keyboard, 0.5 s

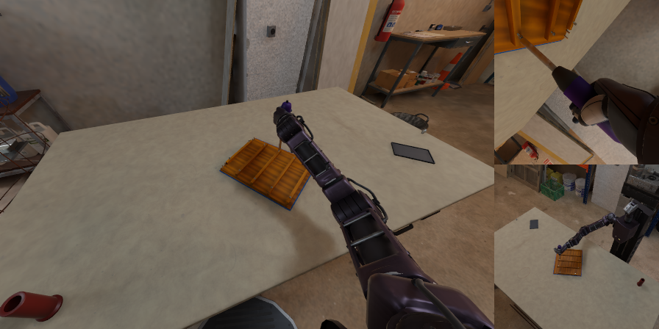R 167 338 591, 66 17 73, -75 21 63, 0, tips 13 44 99, 19 46 102, 4 29 99, -10 41 102, -22 38 89. Base. Head -5 45. Camera 513, 0 71 70, 100 0 0

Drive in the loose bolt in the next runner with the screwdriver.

> a1 f12
